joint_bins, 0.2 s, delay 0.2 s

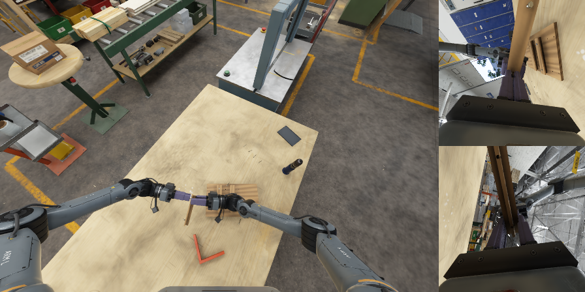R joints 22 20 -86 69 5 48 88, 298 129 163, 5 99 16, -48 -12 87, 28. L joints 45 56 -101 87 -16 54 85, 310 156 174, -18 -96 -21, 47 11 -87, 6. Torso joints 579. Base. Head 0 64. Camera 222 0 931, 44 0 -90, 0 -100 0

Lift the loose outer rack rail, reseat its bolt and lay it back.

128 128 128 128 128 128 128 0 128 128 128 128 128 128 128 1 128 128 128 128 128 128
